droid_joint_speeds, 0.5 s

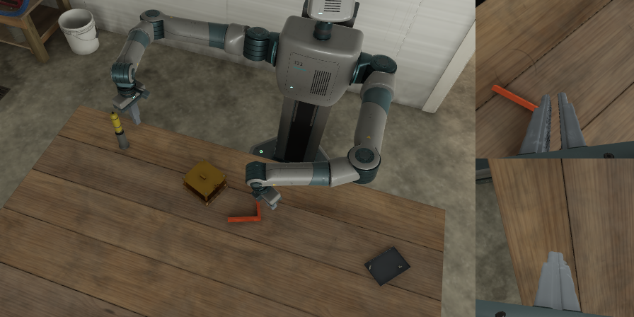R joints 101 89 -93 103 -88 98 -59, 442 -623 216, 0 0 -100, 95 -30 0, 0. L joints 89 5 -96 79 96 -100 43, 583 -10 131, -18 24 -96, 53 84 11, 12. Torso joints 669. Base. Camera 1308 65 1468, -54 -16 -82, -32 95 2

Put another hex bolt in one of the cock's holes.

[0.00, 0.00, 0.00, 0.00, 0.00, 0.00, 0.00, 1.00, 0.09, 0.28, -0.24, 0.01, 0.08, -0.08, -0.46, 0.91, 0.000, 0.000, 0.000, 0.000]
